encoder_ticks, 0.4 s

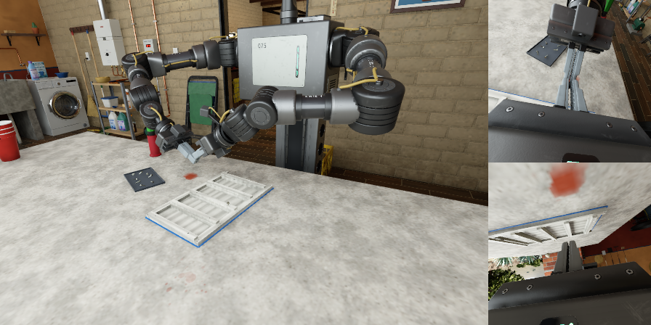R joints 83 44 -108 106 -21 17 -117, 500 -98 82, 0 82 -57, -100 0 0, 2. L joints 72 22 -85 99 -38 1 68, 500 -78 101, 0 -82 -57, -100 0 0, 6. Torso joints 657. Base. Camera 1031 457 388, -75 -52 -40, -56 83 -3
2996,2554,822,3251,1805,2244,719,2,2863,2300,1081,3175,1619,2061,2824,6,657,0,0,2048

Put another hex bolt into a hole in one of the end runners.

2996,2554,822,3251,1805,2245,718,17,2863,2300,1081,3175,1619,2060,2824,0,657,0,0,2048
